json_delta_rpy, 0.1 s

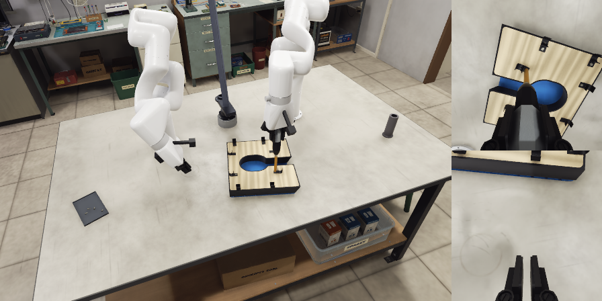R 365 -297 106, 8 45 -89, 98 -19 0, 8. L 463 48 231, -1 0 -100, 0 -100 0, 29. Camera 1276 -384 923, -74 21 -64, 32 95 -6

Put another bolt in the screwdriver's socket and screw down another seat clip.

{"right": {"grip": 0.10}, "left": {"position": {"x": 0.0, "y": 0.0, "z": 0.7}, "grip": 0.01}}
